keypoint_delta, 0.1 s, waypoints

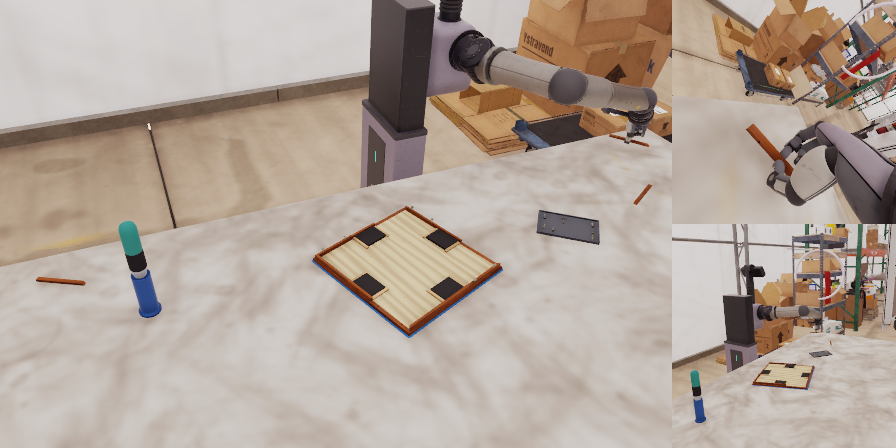R 867 876 1528, -1 100 1, 62 0 78, 0, tips 15 30 90, 15 49 91, 5 37 53, -8 36 47. Base. Camera 914, 0 61 79, 100 0 0

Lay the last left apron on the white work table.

R505506503500500494498500507t500504497i501495497m500500501r500500500 B500500500
